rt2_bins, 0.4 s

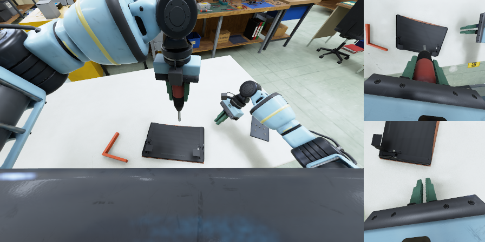R 506 -190 834, -21 50 -84, 96 29 -6, 9. L 433 10 1088, -2 0 -100, -11 -99 1, 36. Base. Head 0 56. Camera 151 0 1364, 56 0 -83, 0 -100 0

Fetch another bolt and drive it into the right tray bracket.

0 132 54 127 94 118 111 234 128 128 128 128 128 128 255 128 128 128 128 128
